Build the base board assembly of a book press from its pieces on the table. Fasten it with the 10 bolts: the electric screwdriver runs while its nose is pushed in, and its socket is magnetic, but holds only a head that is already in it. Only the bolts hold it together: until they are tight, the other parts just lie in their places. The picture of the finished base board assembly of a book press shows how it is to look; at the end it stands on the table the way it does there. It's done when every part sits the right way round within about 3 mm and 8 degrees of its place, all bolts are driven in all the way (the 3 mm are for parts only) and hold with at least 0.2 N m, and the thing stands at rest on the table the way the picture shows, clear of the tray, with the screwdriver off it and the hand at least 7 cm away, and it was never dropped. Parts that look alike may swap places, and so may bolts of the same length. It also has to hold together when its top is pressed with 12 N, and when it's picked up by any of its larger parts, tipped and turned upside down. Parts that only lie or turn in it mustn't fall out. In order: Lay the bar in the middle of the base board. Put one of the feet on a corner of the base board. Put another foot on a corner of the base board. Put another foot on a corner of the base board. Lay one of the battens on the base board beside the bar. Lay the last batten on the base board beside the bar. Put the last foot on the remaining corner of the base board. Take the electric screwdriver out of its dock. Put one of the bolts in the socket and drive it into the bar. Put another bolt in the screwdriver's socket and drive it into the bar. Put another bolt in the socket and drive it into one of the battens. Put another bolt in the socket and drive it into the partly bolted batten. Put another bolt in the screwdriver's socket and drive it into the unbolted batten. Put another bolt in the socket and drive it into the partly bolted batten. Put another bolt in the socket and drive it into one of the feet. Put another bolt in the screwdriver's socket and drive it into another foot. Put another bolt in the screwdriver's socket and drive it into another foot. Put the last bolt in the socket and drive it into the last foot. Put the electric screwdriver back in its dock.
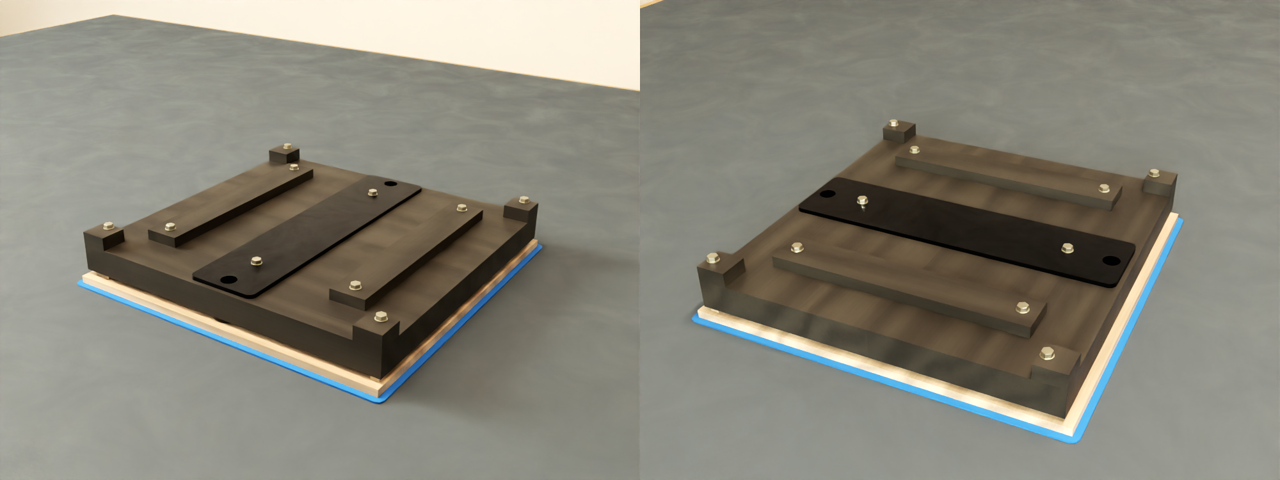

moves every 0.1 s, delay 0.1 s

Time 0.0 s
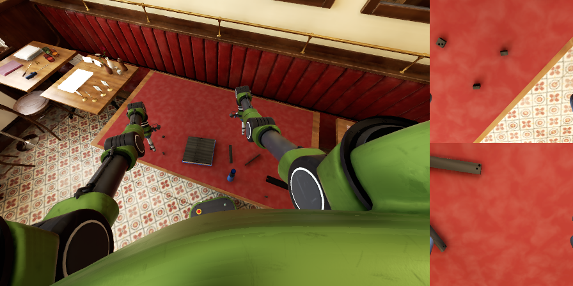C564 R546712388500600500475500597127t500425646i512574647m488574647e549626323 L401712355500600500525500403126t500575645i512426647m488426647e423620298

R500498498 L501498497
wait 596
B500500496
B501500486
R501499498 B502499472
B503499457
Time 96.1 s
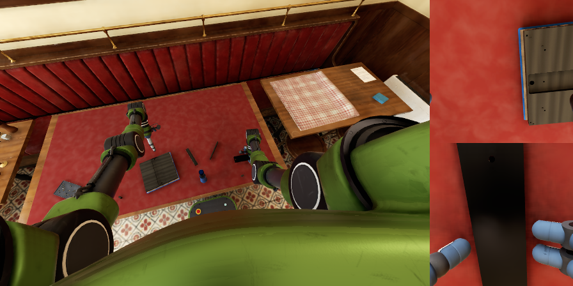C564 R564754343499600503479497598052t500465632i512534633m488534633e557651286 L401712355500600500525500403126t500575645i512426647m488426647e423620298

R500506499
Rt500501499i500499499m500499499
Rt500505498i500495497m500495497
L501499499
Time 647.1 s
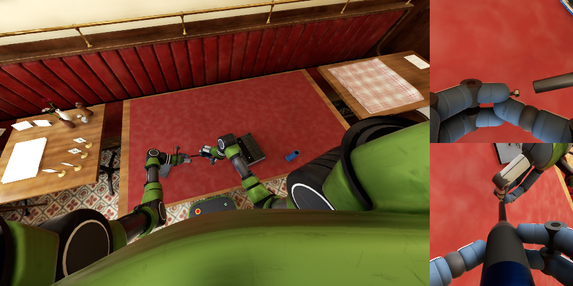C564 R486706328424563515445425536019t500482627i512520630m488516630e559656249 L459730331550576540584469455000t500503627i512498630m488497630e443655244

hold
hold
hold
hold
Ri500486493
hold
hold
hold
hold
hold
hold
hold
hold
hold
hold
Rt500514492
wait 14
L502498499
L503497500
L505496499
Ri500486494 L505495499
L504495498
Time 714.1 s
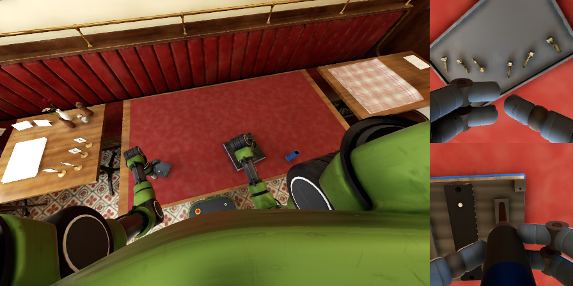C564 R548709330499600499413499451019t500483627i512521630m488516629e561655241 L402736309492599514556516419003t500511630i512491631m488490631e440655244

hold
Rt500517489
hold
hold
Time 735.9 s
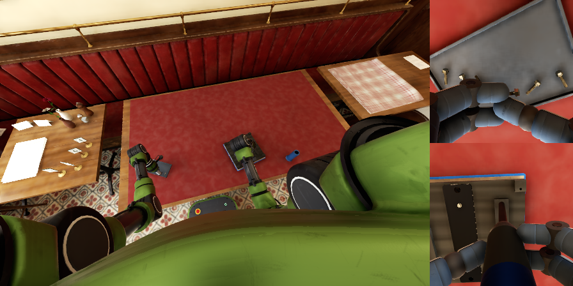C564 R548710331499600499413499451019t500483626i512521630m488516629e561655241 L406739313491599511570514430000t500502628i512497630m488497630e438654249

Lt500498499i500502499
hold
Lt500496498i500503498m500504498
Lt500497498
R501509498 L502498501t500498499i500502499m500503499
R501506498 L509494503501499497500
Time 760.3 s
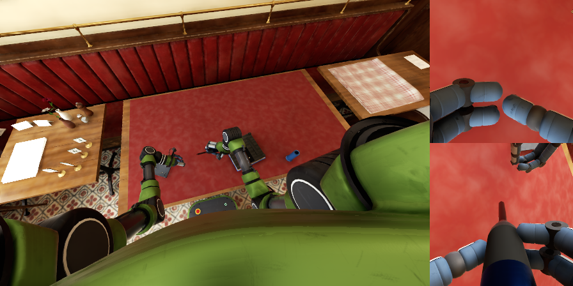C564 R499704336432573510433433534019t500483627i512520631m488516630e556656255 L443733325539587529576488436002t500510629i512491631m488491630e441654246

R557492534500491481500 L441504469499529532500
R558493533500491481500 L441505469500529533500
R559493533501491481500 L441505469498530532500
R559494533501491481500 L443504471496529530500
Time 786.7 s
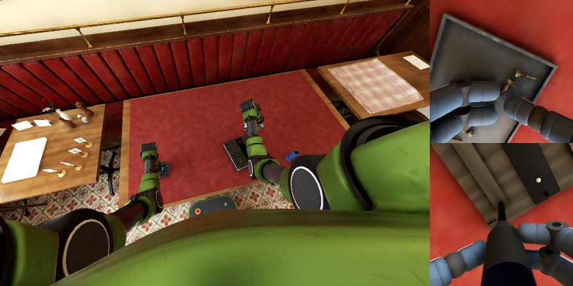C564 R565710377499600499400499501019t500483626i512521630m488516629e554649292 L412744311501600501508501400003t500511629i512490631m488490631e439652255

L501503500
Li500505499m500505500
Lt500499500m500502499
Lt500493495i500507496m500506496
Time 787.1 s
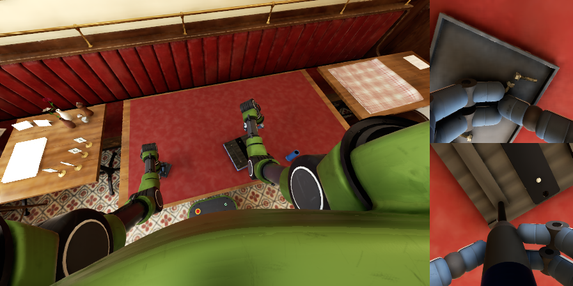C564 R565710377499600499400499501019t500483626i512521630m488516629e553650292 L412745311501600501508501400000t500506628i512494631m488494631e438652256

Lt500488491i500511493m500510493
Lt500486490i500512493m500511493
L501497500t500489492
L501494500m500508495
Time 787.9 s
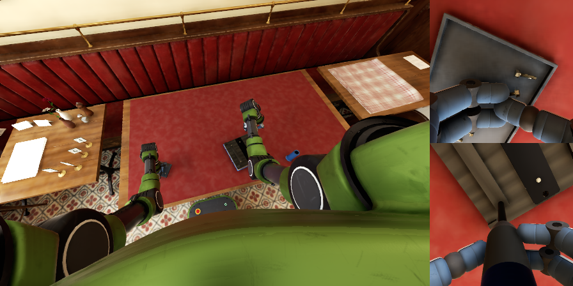C564 R565710377499600499400499501019t500483626i512521630m488516629e554649292 L412743311500600502508502400000t500503627i512497629m488498629e440653252

L502485499t500492495i500507496
L501491500503500502500t500493495m500505497
Lt500494496i500505497m500505497
hold
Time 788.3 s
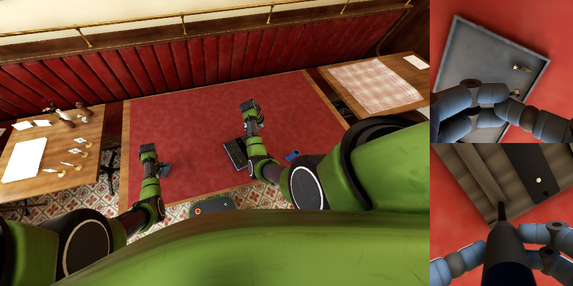C564 R565710377499600499400499501019t500483626i512521630m488516629e554650292 L412739311498600508508508401000t500503627i512498629m488498629e442654248

hold
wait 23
R501510497 L505497501502497498500
R501506497 L511492504504493496500
R501502497 L522489508507486490500
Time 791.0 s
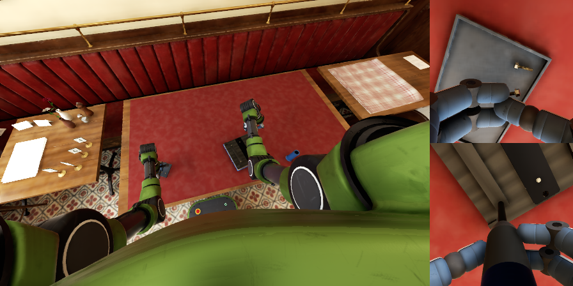C564 R565710377499600499400499501019t500483626i512521630m488516629e554650292 L412738311497600508508509401000t500503627i512498629m488498629e442655247

R501498497 L534488514509479484500
R500493497 L543489517509474478500
R500489497 L548491519507471474500
R497485495501501501500i500483492 L549492519503470471500
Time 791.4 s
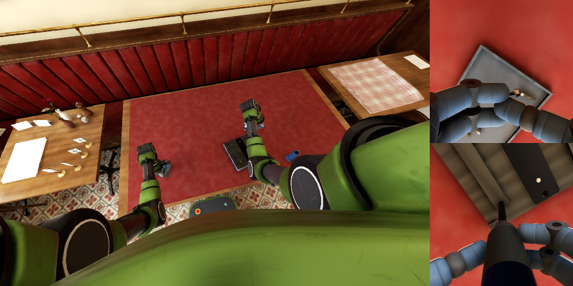C564 R565709376499600499400499501019t500483627i512521631m488516629e553650290 L422735314510598518532514406000t500503627i512498629m488498629e442655243

R492479492501501503500t500516490 L549493519498470470500
R481479486501502507500m500489494 L549493520495470470500
R467484478501503511500t500515491i500484492 L549493520494469471500
R456490471501504515500m500490494 L549494520495468472500
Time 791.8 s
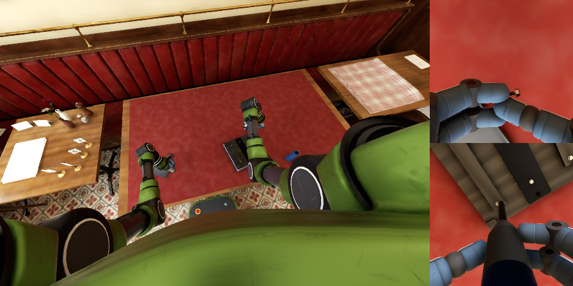C564 R562704373495600500400495502019t500483627i512521631m488516630e553651286 L438733321532591525562499422000t500503627i512498629m488498629e441654246

R450494466501505517500t500514491 L550494519497468472500
R448496464501505519500 L546495518499471475500
R447497463501505519500t500514492 L539496514500475479500
R446498463501505520500i500485493 L527497510501482485500
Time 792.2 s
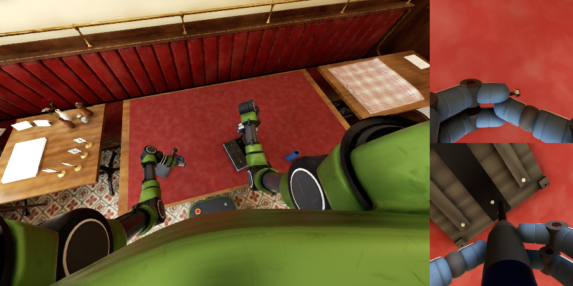C564 R549702365480598501402480507019t500483627i512521631m488516630e553653279 L451731327545583533579479443000t500503627i512498629m488498629e442655245

R445499463501506520500 L516498506
R445500463501506520500
R446500463501506519500
R446501463501505519500
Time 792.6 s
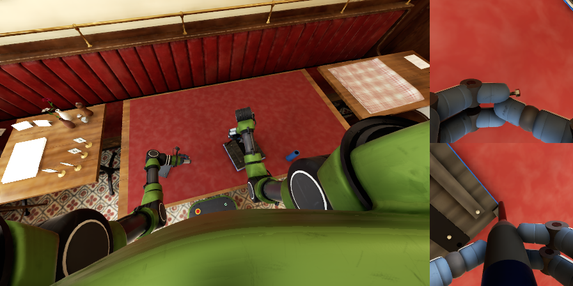C564 R532702354461592504409461512019t500483627i512521631m488516630e553655269 L458730330550577541584469455000t500503627i512498629m488498629e443655243

R446501463501505519500 L500500499
R446502463501505520500
R446502462501505520500
R447502462501505520500
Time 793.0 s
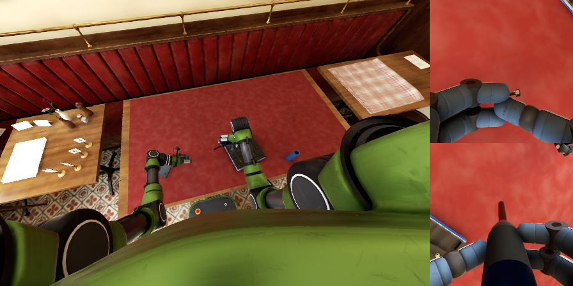C564 R515702343444583508419444516019t500483627i512521631m488516630e555656258 L458730330550576541584469455000t500503627i512498629m488498629e443655243

R446501462502505520500
R451500466501505518500
R458499471501504515500
R471499480501503511500
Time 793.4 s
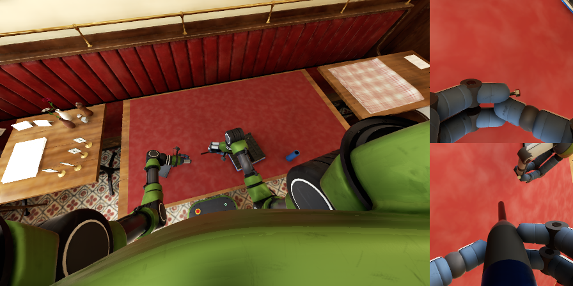C564 R498702331429570512433429519019t500483627i512521631m488516630e559656248 L458730331550576541584469455000t500503627i512498629m488498629e443655243

R483500488501502507500
hold
hold
hold
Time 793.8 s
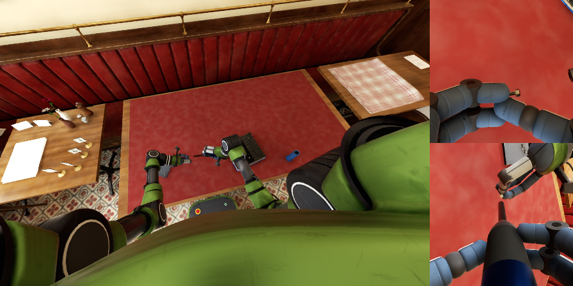C564 R491702327424563515440422520019t500483627i512521631m488516630e561656244 L458730331550576541584469455000t500503627i512498629m488498629e443655243

hold
hold
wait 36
R498501500497503500500
R494505501491508502500 L501499501
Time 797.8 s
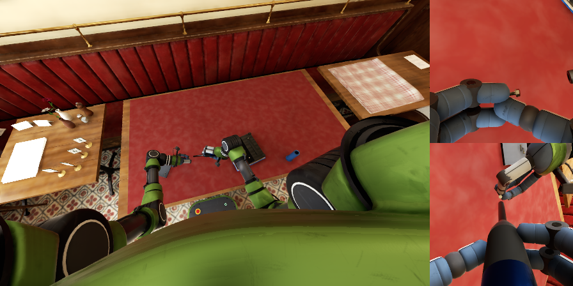C564 R490702326423562515441422520019t500483627i512521631m488516630e561655244 L458730331550576541584469455000t500503627i512498629m488498629e443655243

R489509502485512503500 L501499503
R487512503482514504500
R489511503484513503500 L501499501
R493507502
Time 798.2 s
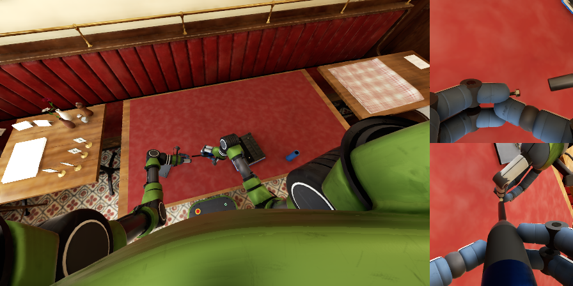C564 R487705327423562515446425538019t500483627i512521631m488516630e560656248 L458730332550576541584469455000t500503627i512498629m488498629e443655244

hold
hold
hold
Rt500513493
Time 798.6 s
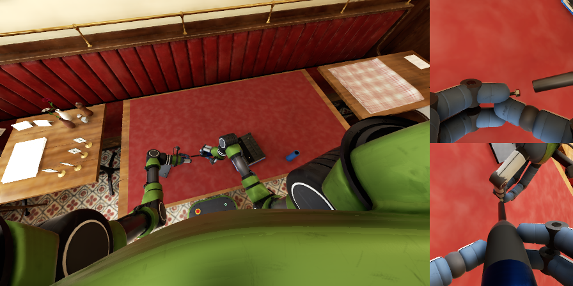C564 R486707328424563515449427546019t500483627i512521631m488516630e558656250 L459730331550576541584469455000t500503627i512498629m488498629e443655243

hold
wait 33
L502499500
L504499501500500499500
L505498500
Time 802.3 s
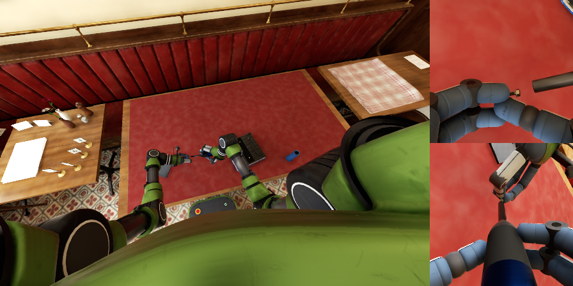C564 R486707328424563515449427546019t500483627i512521631m488516630e558656250 L459730331550576541584469455000t500503627i512498629m488498629e443655244

L505497499
L505496498
L504496498
L503496499
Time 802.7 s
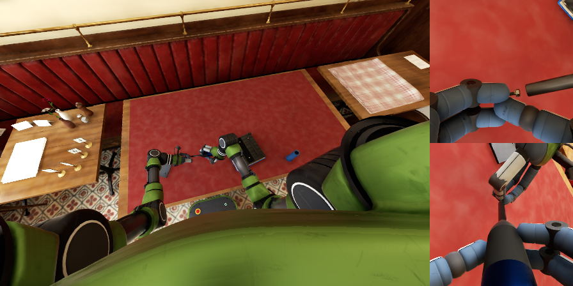C564 R486707328424563515449427546019t500483627i512521631m488516630e558656250 L460729331551576541584468455000t500503627i512498629m488498629e443655243

L503496499
L503497499
L503497499
L502498499
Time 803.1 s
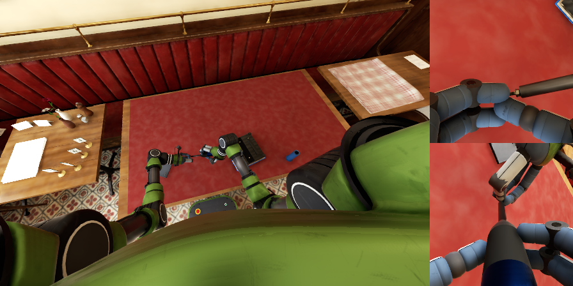C564 R486707328424563515449427546019t500483627i512521631m488516630e558656250 L461728331551576541584468455000t500503627i512498629m488498629e444655242

hold
hold
hold
hold
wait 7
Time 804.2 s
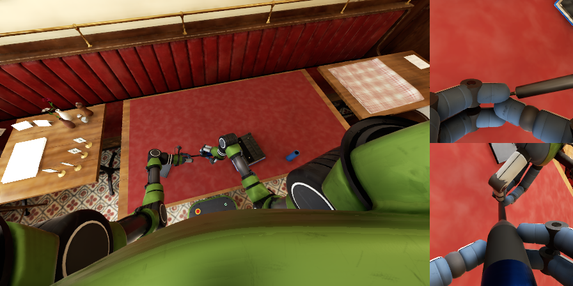C564 R486707328423563515449427546019t500483627i512521631m488516630e558656250 L461728331551576541584468455000t500503627i512498629m488498629e444655242

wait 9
Lt500495497i500504498m500504498
Lt500497499i500503499m500502499
L501499499t500498500i500501500m500501500
Lt500499500i500499500m500501500
Lt500501501i500499500m500501500
L498501499i500499500m500500499
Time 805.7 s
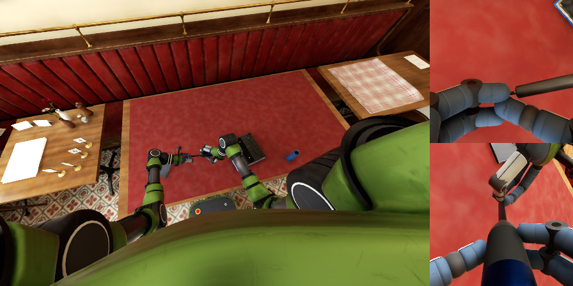C564 R486707328424563515449427546019t500483627i512521631m488516630e558656250 L462728331551576541584468455000t500503628i512498630m488497630e444655242

L496503500
L493505501
L491507502m500501500
R500499499499500500500 L491508501
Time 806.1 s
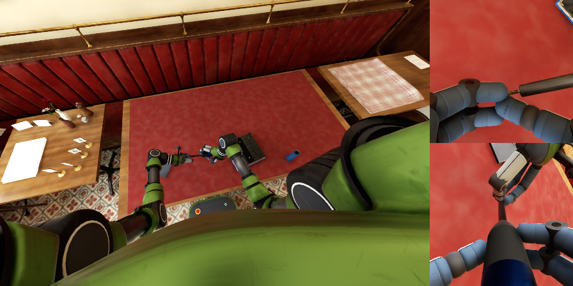C564 R486707328424563515449427546019t500483627i512520631m488516630e558656250 L460729332551576541584468455000t500504629i512496631m488496630e443655244

L491508501
hold
hold
L499501499
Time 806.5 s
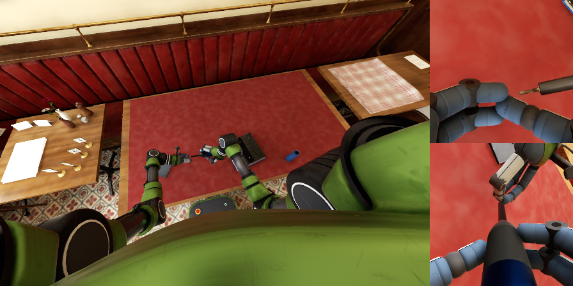C564 R486707328424563515449427546019t500483627i512521631m488516630e558656250 L458731332551576541584468455000t500504629i512497630m488496631e442655246

hold
hold
hold
hold
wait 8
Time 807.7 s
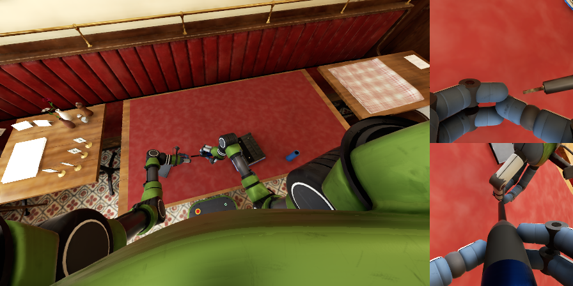C564 R486707328424563515449427547019t500483627i512521631m488516630e558656250 L458732332551576541584468455000t500504629i512497630m488496631e442655246

hold
hold
hold
hold
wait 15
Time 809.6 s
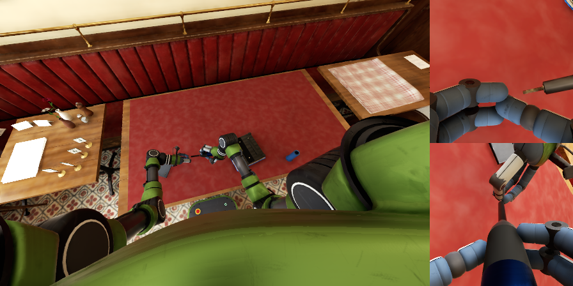C564 R486707328424563515449427547019t500483627i512521631m488516630e558656250 L458732332551576541584468455000t500504629i512497630m488496631e442655246

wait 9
R502498499 L499499499500500501500
R512496500501499498500 L492500494497500504500t500502500i500499500m500499499
R525493502501497494500 L482501487494499507500t500504501i500496501m500497500
R541492505501494490500 L470502479490499512500t500506501i500494501m500495500
